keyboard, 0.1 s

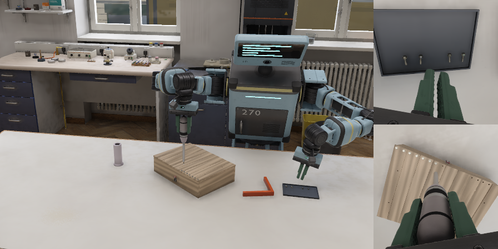R -7 616 1510, 0 100 0, -97 0 25, 33. L 500 823 1497, -16 98 11, -90 -19 40, 6. Base. Camera 1643, 0 37 93, 100 -1 0

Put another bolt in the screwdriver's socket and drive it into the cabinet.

R> a4 f4 w1 x33 L> d3 f6 q3 l3 z2
